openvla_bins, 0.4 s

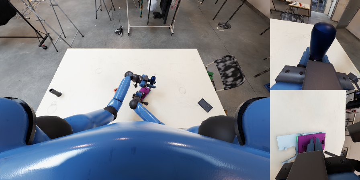R 49 28 868, 24 -35 90, 21 -89 -40, 8. L 161 -44 760, 93 30 23, -17 88 -45, 35. Base. Head 0 63. Camera 822, 0 -45 -89

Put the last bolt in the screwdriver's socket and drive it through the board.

128 128 128 128 128 128 25 121 123 118 128 128 128 2 128 128 128 128 128
